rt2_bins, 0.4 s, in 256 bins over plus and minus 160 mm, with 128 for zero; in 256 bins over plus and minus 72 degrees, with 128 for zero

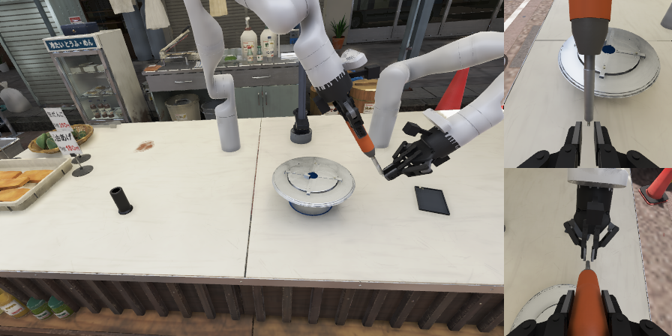R 473 83 293, 1 54 -84, 100 7 5, 31. L 475 203 154, 0 -70 -71, -100 0 0, 14. Camera 1041 -112 574, -81 -11 -58, -8 99 -8

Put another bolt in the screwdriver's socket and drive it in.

0 128 128 129 128 128 128 190 126 136 128 129 129 129 213
